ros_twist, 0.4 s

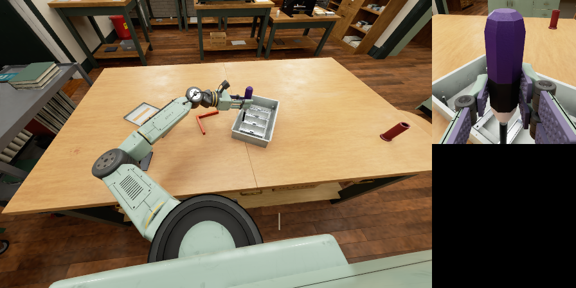R 758 -223 905, 12 -96 -25, -99 -12 -1, 30. Base. Head -8 54. Camera 229 -10 1328, 58 -8 -81, -14 -99 0

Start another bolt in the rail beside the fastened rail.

twist: {linear: {x: 0.007, y: -0.006, z: 0.000}, angular: {x: 0.00, y: 0.00, z: 0.00}}
gripper: {position: 0.000}
cmd_vel: {linear: {x: 0.000, y: 0.000}, angular: {z: 0.000}}
head: {pan: 0.00, tilt: 0.00}
